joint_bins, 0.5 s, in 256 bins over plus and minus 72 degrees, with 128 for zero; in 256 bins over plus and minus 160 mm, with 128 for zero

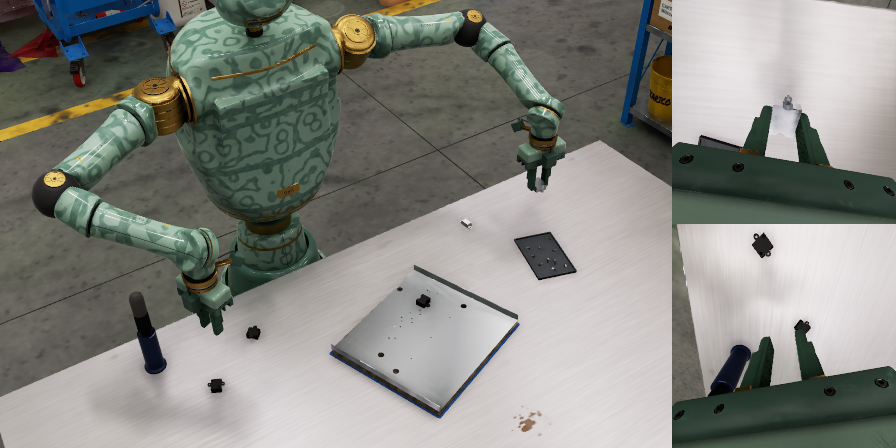R joints 92 66 -102 111 -125 89 -90, 429 -329 140, 0 1 -100, 93 35 0, 27. L joints 61 84 -81 81 -110 73 -31, 374 594 69, 0 1 -100, 13 99 1, 29. Torso joints 327. Base. Camera 1608 -652 1380, -68 36 -64, 51 86 -5

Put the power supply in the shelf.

128 128 128 128 128 128 128 62 145 120 121 155 109 142 199 56 127 128 128 128
